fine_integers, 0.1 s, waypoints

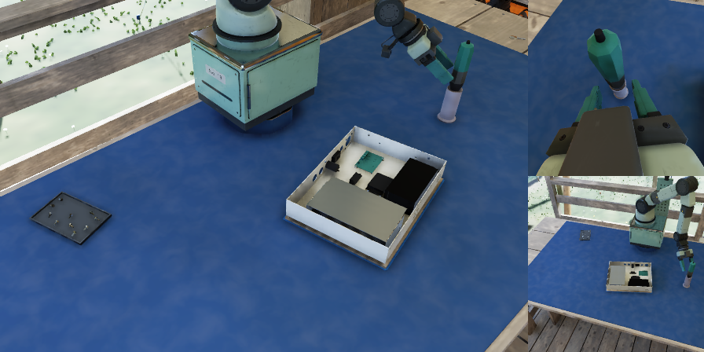R 330 344 139, 62 41 -67, 54 -84 0, 56. Camera 876 -760 830, -55 49 -68, 67 74 0
33002,34414,13875,-25668,-7577,-11379,5628

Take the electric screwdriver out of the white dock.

33603,34787,13439,-25827,-7528,-11329,5628
